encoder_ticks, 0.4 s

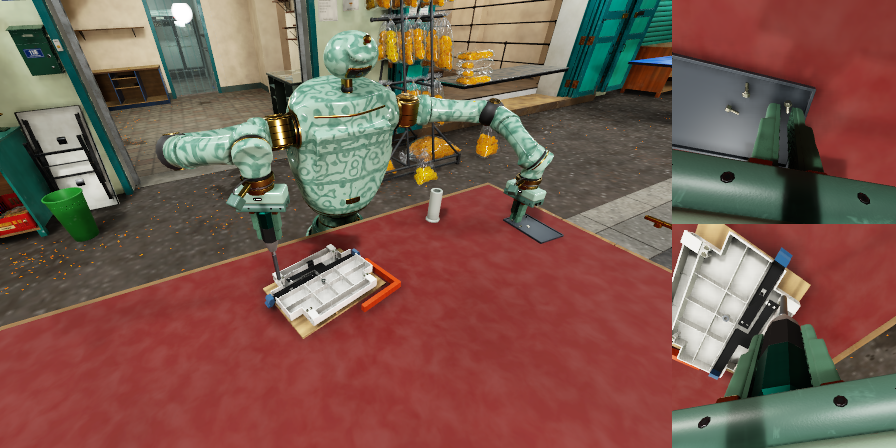R joints 120 73 -92 110 142 -123 -69, 470 -375 188, 0 1 -100, -50 -87 -1, 33. L joints 100 69 -100 91 114 -90 137, 520 439 15, 0 0 -100, -100 4 0, 9. Torso joints 198. Base. Camera 1079 -452 598, -77 32 -55, 41 91 -5
3412,2873,999,3305,3659,644,1269,33,3183,2828,914,3087,3348,1020,3608,9,198,0,0,2048

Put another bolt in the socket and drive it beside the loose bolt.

3409,2871,999,3296,3660,641,1264,0,3179,2827,914,3085,3345,1025,3606,0,198,0,0,2048
